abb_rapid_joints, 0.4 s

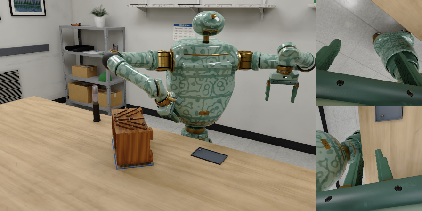R joints 117 62 -120 109 -68 80 -47, 402 -216 182, -32 56 -77, 70 -41 -59, 23. L joints 103 54 -77 113 146 -131 88, 454 249 272, -1 0 -100, -34 -94 0, 100. Torso joints 272. Base. Camera 1535 -492 626, -94 15 -32, 16 99 2
T_ROB_R: MoveAbsJ [116.7,61.7,-120.1,108.7,-68.0,79.9,-46.6], vmax, fine, tool0;
T_ROB_R: g_MoveTo 23.3;
T_ROB_L: MoveAbsJ [103.4,53.7,-76.8,112.6,145.7,-131.0,88.0], vmax, fine, tool0;
T_ROB_L: g_MoveTo 99.7;
Set_torso [271.9];
Set_base [0.0,0.0,0.0];

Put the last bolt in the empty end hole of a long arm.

T_ROB_R: MoveAbsJ [105.9,53.0,-115.3,103.7,-65.4,76.9,-72.8], vmax, fine, tool0;
T_ROB_R: g_MoveTo 23.6;
T_ROB_L: MoveAbsJ [103.4,53.7,-76.8,112.5,145.7,-131.0,87.9], vmax, fine, tool0;
